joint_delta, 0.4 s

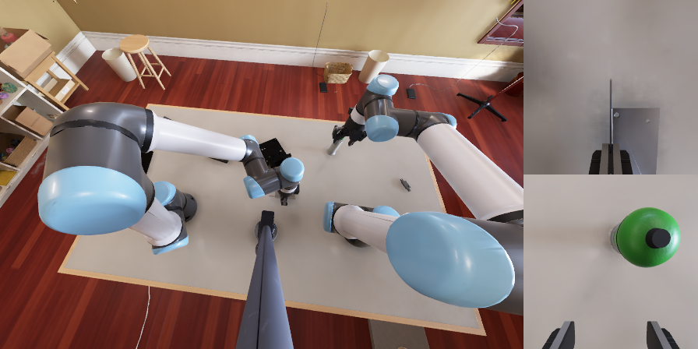R joints -2 -18 127 109 90 -2, 401 -299 200, 0 0 -100, 0 -100 0, 58. L joints 63 12 122 133 90 155, 159 -60 71, 1 0 -100, 100 5 1, 0. Camera -100 7 842, 42 5 -91, 12 -99 0

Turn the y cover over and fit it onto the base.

L501442455395500501499
